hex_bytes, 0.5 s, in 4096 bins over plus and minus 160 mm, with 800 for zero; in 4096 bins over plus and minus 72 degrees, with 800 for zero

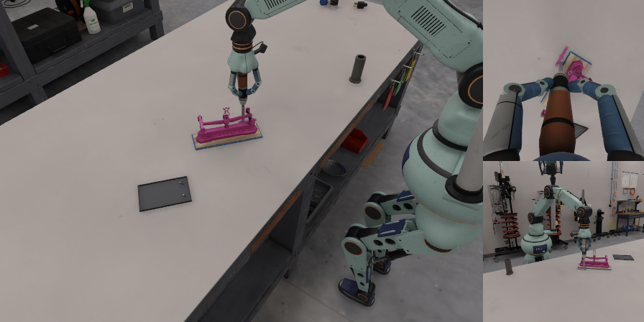R 2 693 967, 2 100 -1, 26 -2 -97, 22, tips 0 -26 146, 14 7 142, -14 7 142. Base. Camera 836, 0 73 69, 100 1 0

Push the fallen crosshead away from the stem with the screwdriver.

8727ED80A800800800F39800800800800800800800800800800800800
